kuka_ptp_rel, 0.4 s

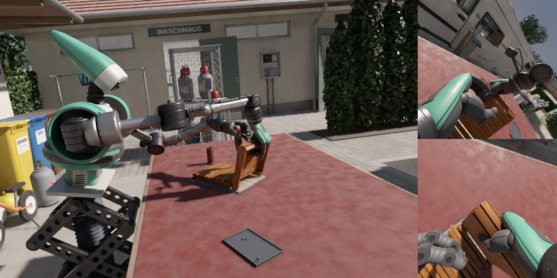R joints 106 -3 -97 23 96 -82 56, 677 -21 140, -40 33 -86, 77 -39 -51, 0, tips 30 46 121, 19 53 125, 4 48 126, -11 46 119, -27 84 110. L joints 51 28 -27 87 92 -44 40, 644 40 220, -6 -99 -15, -100 6 5, 39, tips 17 -18 124, 21 -72 126, 4 -72 125, -12 -73 121, -29 -75 109. Torso joints 181. Base. Camera 358 -1144 481, 12 97 -22, 99 -14 -9

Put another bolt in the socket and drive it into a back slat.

R: SET_index({index_x 0.7, index_y -1.0, index_z -0.5})
L: GRIP(35.8)
